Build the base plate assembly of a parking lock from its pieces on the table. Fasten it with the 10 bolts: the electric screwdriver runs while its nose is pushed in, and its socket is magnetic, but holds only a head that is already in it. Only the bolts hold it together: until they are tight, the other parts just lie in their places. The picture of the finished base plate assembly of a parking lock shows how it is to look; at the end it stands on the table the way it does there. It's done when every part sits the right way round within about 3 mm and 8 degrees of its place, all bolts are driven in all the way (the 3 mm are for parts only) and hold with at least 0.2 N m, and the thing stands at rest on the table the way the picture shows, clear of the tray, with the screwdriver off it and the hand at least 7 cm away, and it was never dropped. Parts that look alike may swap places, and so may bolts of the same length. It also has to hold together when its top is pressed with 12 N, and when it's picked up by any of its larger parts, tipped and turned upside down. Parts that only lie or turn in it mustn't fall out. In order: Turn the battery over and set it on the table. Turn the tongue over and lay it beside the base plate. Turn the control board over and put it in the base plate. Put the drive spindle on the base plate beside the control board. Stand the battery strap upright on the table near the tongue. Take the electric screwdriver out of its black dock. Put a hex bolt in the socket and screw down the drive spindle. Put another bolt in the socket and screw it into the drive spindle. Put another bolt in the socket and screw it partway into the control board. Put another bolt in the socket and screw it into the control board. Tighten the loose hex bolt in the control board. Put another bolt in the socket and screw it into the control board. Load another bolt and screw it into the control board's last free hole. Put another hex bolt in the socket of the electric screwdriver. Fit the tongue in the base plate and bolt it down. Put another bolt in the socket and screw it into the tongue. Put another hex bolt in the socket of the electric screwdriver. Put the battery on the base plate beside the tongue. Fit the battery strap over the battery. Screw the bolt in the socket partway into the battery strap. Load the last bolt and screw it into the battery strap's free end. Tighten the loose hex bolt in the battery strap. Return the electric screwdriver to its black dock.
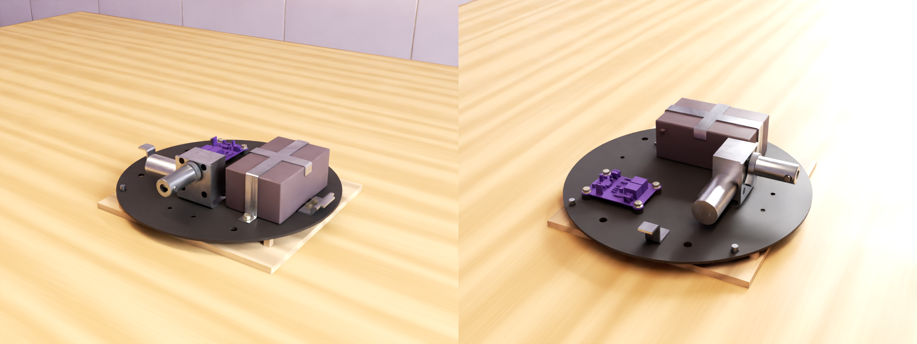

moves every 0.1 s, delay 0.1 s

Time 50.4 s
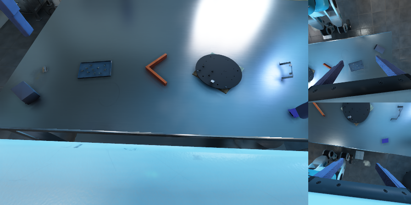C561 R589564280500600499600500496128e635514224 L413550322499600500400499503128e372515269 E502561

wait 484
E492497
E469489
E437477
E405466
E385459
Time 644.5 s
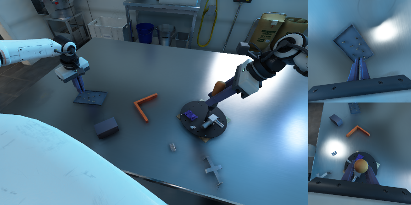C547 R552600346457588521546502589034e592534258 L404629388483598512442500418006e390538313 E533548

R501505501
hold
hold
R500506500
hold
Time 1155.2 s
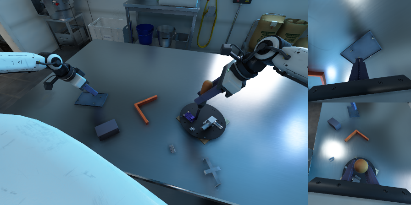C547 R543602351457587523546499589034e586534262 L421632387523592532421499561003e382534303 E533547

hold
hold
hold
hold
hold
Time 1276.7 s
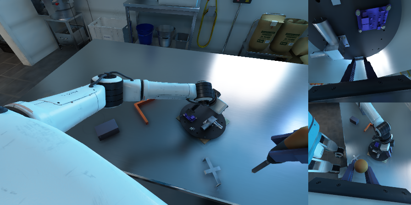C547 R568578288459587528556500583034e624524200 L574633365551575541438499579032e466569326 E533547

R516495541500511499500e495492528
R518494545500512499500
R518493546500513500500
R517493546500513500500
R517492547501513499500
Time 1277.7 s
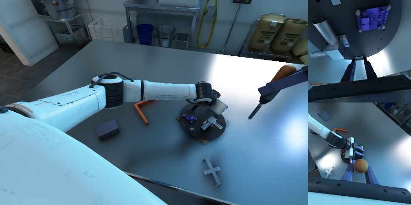C547 R585574336474587541586501551034e612521234 L574634365551576541438499579032e466569326 E533547

R489496533501504500500
R483496530
R479497529
R478498529
R479499528
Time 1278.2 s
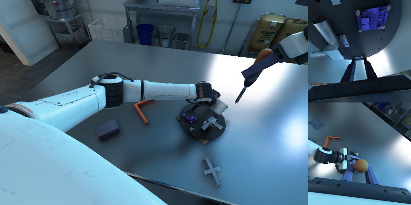C547 R578573355477587543589501546034e599521251 L574634365551576541438499579032e466569325 E533547

R481500524
R484507519
R489514514
R495521508
R499524502
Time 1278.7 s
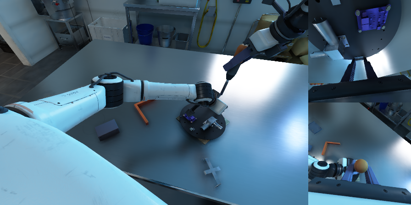C547 R569577367477587543589501546034e583524263 L574634365551575541438500579032e466569325 E533547

R499527500
R499527500
R499526500
R500523500
R501518500
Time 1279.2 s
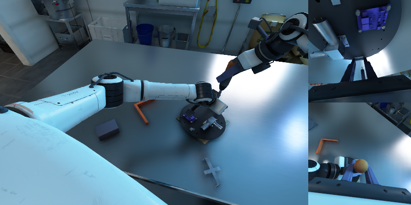C547 R568592368477587543589501546034e583532263 L574634365551575541438500579032e466569325 E533548

R501513499
R501508499
R501505499
L500499500
hold
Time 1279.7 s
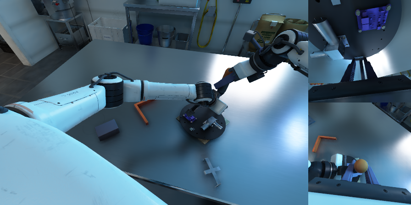C547 R568600368477587544589501546034e583536263 L574634365551575541438500579032e466569325 E533547

hold
hold
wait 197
L499499499
hold
L499501499
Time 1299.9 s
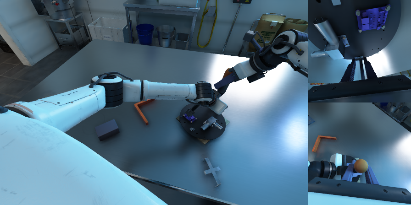C547 R568600368477587544589501546034e583536263 L574633365551575541438499579032e466569326 E533548

L500501499
hold
hold
hold
hold
hold
hold
L500500500
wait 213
R500500499
R501501499
R501503499
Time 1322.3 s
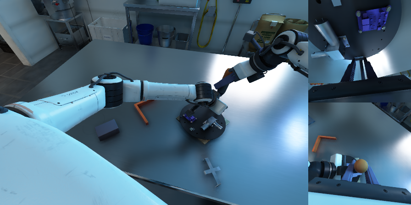C547 R568600368477587544589501546034e583536263 L574634365551575541438500579032e466569326 E533548

R501504500
R500503500
R500501500500500499500
hold
hold
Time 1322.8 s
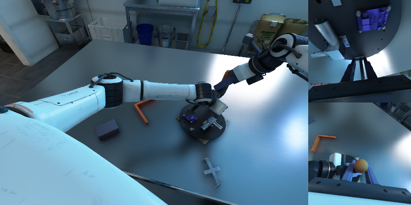C547 R568602368477587543589501546034e583537263 L574634365552575541438500579032e466569326 E533548

hold
hold
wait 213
R500501500
R500502500
R500505500
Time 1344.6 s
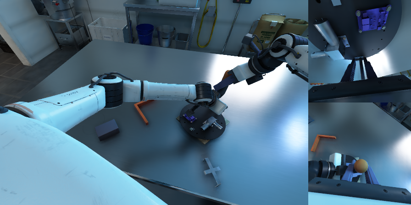C547 R569602368477587544589501546034e583537263 L574634365552575541438500579032e466569326 E533548

R500507500
R500507500
R500506500
R500506500
hold
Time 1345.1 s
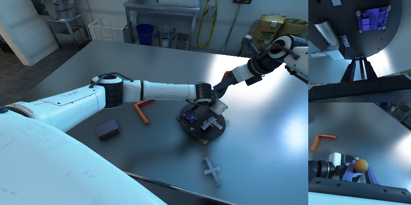C547 R569603368477587544589500546034e583538264 L574634365552575541438499579032e466569326 E533547

hold
hold
hold
hold
hold
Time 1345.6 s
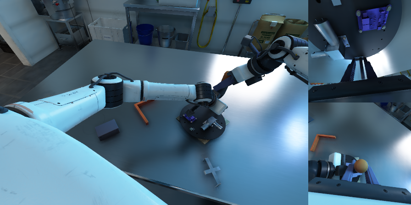C547 R569603368477587544589500546034e583538264 L574634365552575541438499579032e466569326 E533548

R501506500
hold
L500501500
R500505500
L499500499
